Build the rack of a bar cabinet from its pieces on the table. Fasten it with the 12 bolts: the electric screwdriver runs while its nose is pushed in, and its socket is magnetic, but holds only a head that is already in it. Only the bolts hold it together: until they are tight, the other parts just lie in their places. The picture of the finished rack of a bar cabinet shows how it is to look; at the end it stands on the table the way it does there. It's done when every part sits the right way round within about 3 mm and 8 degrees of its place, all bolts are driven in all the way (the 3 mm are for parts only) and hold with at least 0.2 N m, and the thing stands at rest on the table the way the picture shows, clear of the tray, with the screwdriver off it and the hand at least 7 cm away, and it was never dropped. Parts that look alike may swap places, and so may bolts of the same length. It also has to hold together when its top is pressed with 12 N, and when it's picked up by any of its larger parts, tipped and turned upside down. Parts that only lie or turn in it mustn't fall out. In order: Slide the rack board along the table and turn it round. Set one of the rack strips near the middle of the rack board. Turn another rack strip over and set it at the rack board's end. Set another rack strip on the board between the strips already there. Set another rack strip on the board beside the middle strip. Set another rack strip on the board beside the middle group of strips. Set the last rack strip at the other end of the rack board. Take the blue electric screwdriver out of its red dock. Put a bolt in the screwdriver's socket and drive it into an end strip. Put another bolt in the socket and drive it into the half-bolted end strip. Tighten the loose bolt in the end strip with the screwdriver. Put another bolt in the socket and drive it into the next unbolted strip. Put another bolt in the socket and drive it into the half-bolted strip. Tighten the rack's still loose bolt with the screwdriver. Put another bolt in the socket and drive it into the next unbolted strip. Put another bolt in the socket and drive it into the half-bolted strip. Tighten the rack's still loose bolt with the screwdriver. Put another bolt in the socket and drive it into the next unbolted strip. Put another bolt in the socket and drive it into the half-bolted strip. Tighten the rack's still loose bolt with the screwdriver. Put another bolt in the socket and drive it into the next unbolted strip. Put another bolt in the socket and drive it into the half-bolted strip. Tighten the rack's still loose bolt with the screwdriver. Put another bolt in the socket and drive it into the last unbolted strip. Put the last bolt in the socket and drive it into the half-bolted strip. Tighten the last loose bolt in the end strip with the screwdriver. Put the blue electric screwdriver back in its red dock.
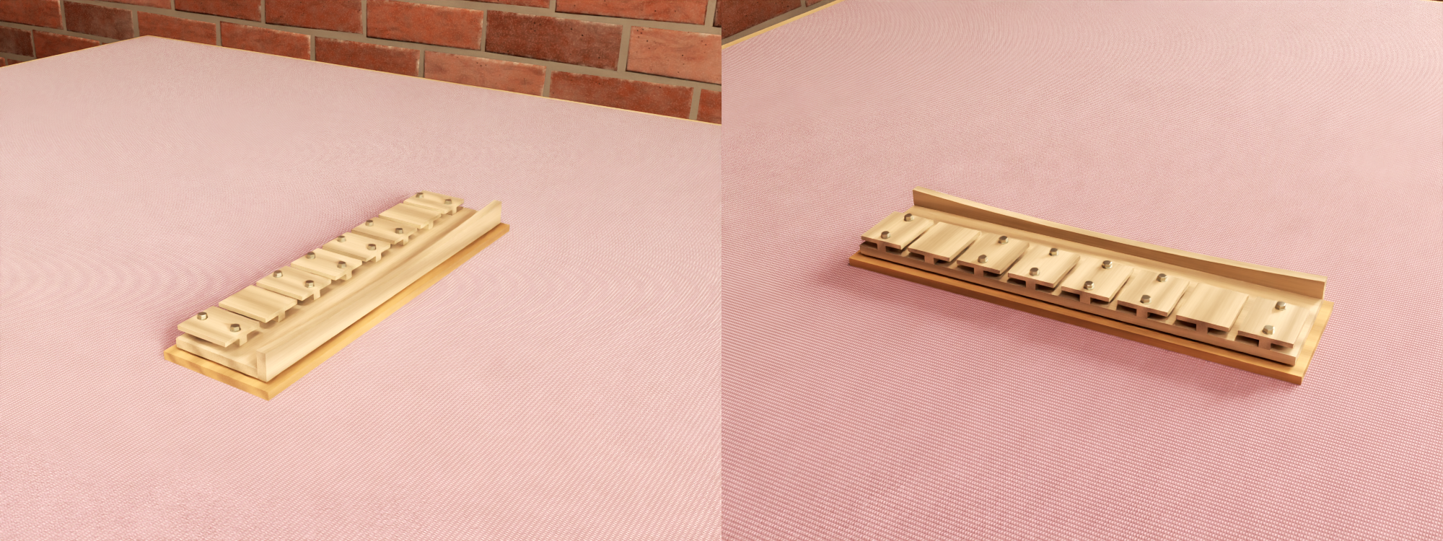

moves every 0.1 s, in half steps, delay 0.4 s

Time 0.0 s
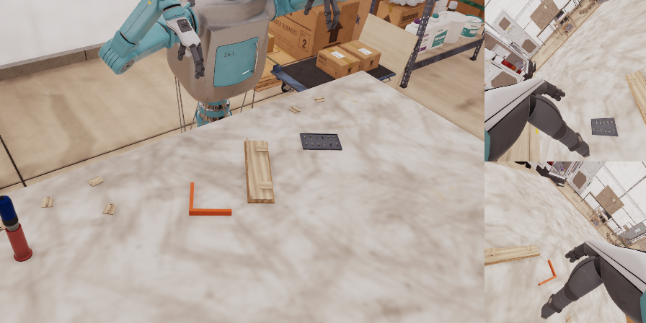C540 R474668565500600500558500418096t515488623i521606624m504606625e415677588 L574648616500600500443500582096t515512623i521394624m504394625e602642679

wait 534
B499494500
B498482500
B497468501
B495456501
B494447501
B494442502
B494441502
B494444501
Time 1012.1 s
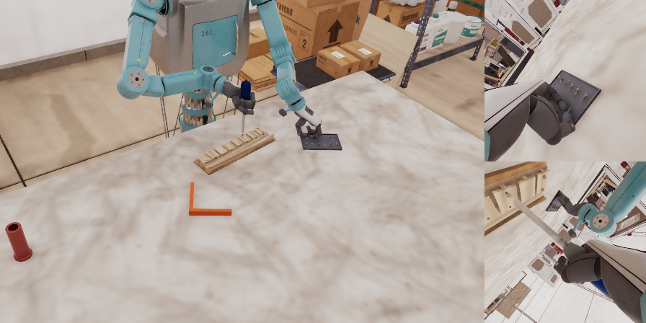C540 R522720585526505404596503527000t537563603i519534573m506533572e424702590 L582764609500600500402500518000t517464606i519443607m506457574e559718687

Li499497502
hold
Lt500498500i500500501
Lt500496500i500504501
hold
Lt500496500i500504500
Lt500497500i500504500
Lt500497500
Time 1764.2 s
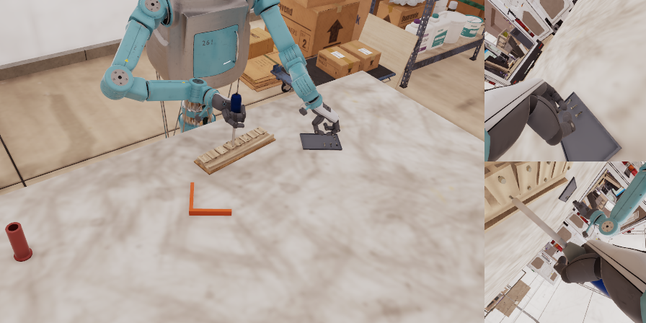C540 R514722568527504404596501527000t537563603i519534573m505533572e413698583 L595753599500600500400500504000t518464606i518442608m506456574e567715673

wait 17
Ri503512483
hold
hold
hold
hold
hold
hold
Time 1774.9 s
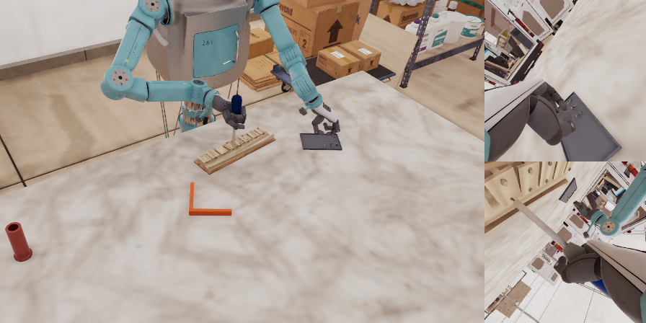C540 R514723568527505404596501527000t537563603i519534573m505533572e413698583 L595753599500600500400500504000t518464606i518442608m506456574e566715673

hold
hold
hold
hold
hold
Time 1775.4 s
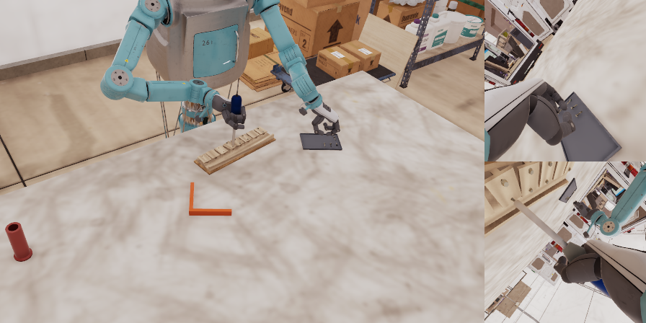C540 R514723568527505404596501527000t537563603i519534573m505533572e413698583 L595753599500600500400500504000t518464606i518442608m506456574e566715673

R499506502
R499502502
R499502502
R499502502
Ri503512483m501511486
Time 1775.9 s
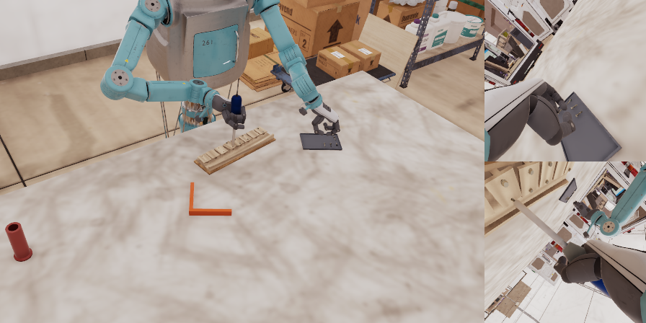C540 R514723568527505404596501527000t537563603i519534573m505533572e413698583 L595753599500600500400500504000t518464606i518442608m506456574e566715673

hold
hold
hold
hold
hold
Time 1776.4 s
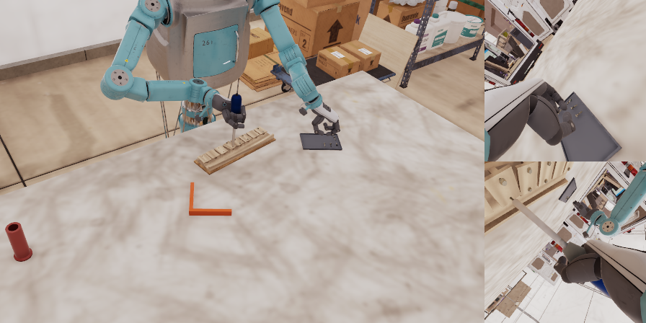C540 R514723568527505404596501527000t537563603i519534573m505533572e413698583 L595753599500600500400500504000t518464606i518442608m506456574e567715673

Rm500511485
hold
hold
R500502500
R502498501
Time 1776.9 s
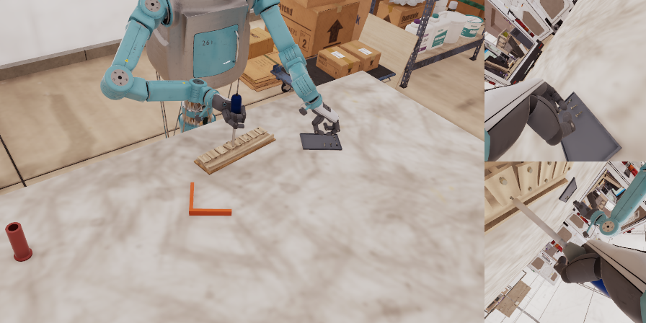C540 R514723568527505404596501527000t537563603i520534573m506533572e413698583 L595753599500600500400500504000t518464606i518442608m506456574e567715673

R501498503
R501496503
hold
R500494500
hold
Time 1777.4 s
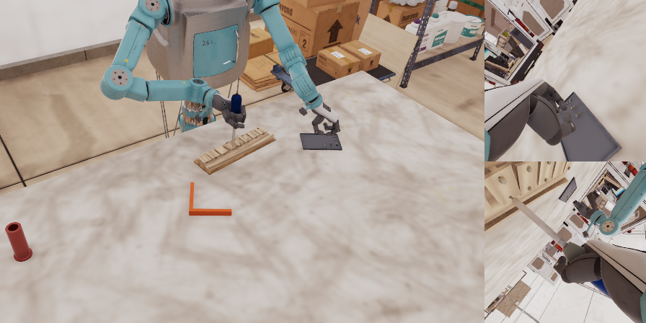C540 R514722568527505404596501527000t537563603i520534573m506533572e413698583 L595753599500600500400500504000t518464606i518442608m506456574e567715673

hold
hold
hold
hold
hold
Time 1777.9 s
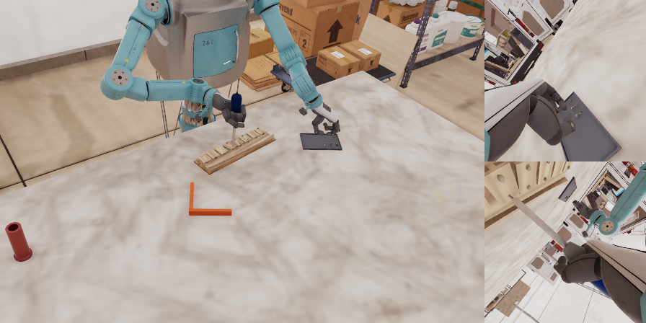C540 R514722568527504404596501527000t537563603i520534573m506533572e413698583 L595753599500600500400500504000t518464606i518442608m506456574e567715673

hold
hold
hold
Ri502512483
hold
hold
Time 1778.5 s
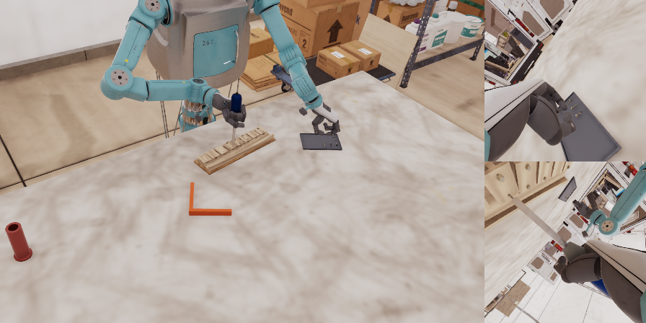C540 R514722568527504404596501527000t537563603i520534573m506533572e413698583 L595753599500600500400500504000t518464606i518442608m506456574e567715673

hold
hold
hold
hold
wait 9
Rm499511484
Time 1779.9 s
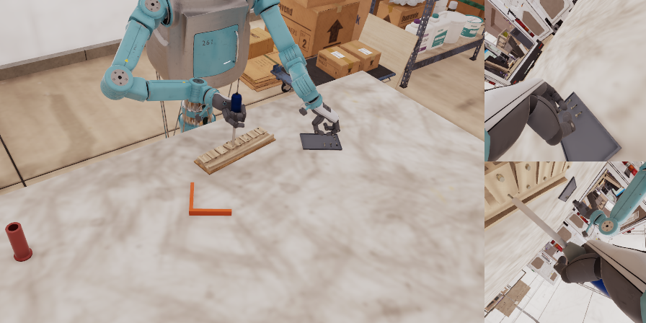C540 R514722568527504404596501527000t537563603i519534573m506533572e413698583 L595753599500600500400500504000t518464606i518442608m506456574e567715673

hold
hold
hold
Rm500511485
hold
hold
hold
hold
hold
hold
hold
Rm501511485
hold
hold
hold
hold
Rm500511485
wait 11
